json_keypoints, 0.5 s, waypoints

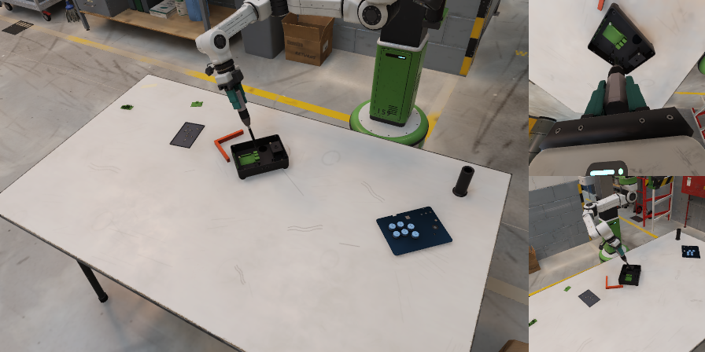R 695 -355 1018, 13 37 -92, -98 -7 -16, 33. Base. Camera 1645 388 1897, -56 -40 -73, -50 86 -9
{"arm": {"points": [679.7, -399.4, 1127.9, 721.1, -352.8, 1022.0, 669.0, -356.3, 1013.3]}, "base": [0.0, 0.0, 0.000]}

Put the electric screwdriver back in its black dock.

{"arm": {"points": [672.1, -206.9, 1166.2, 692.3, -167.5, 1054.2, 674.2, -174.9, 1050.1]}}
